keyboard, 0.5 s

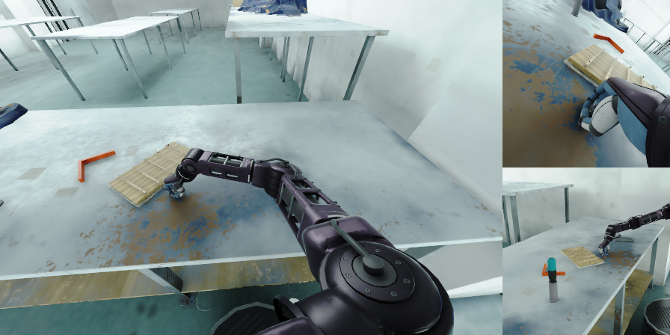R -276 518 375, -9 98 -20, -91 0 41, 0, tips 15 34 90, 16 44 92, 5 36 58, -8 35 51, -18 33 46. Base. Head -34 44. Camera 515, 0 70 71, 100 0 0

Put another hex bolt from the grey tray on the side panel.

> r11 little 0 0 1
